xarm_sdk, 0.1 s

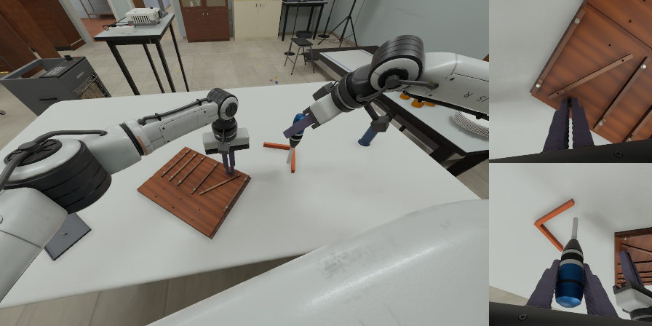R 461 -299 186, 52 18 -84, -33 94 0, 37. L 496 -98 34, 0 0 -100, 15 99 0, 6. Base. Head -20 50. Camera 143 -26 501, 60 -22 -77, -34 -94 0
right.set_servo_cartesian([461.0, -299.0, 186.2, -180.0, 33.0, -160.7])
right.set_gripper_position(247)
left.set_servo_cartesian([496.5, -98.4, 34.2, -179.8, 0.2, 171.6])
left.set_gripper_position(40)
base.move(0.0, 0.0, 0.0)
head.move(-19.9, 50.1)

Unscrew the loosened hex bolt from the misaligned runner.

right.set_servo_cartesian([460.6, -299.2, 186.7, -180.0, 33.0, -160.7])
right.set_gripper_position(182)
left.set_servo_cartesian([496.1, -98.3, 33.2, -179.9, 0.0, 198.6])
left.set_gripper_position(0)
base.move(0.0, 0.1, 0.0)
